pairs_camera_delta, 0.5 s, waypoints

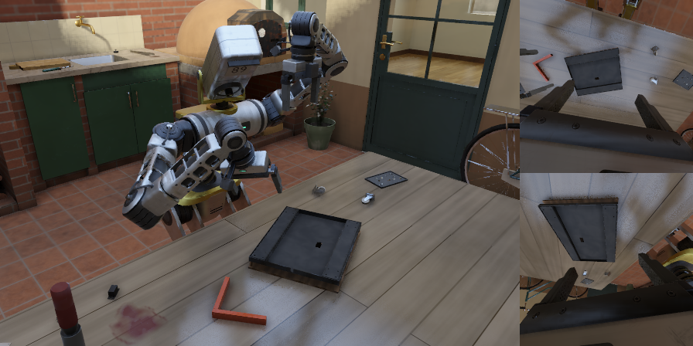R -8 41 1065, 27 61 74, -95 6 30, 110. L 114 -200 1161, -1 90 43, 72 -29 63, 110. Base. Camera 748, 1 -90 -43

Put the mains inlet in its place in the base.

R: position x=-27 y=+60 z=-5 rotation rx=+13.1 ry=+25.2 rz=+16.9 | L: position x=+0 y=-1 z=+0 | base forward=+0 left=+0 turn_left=+0.0
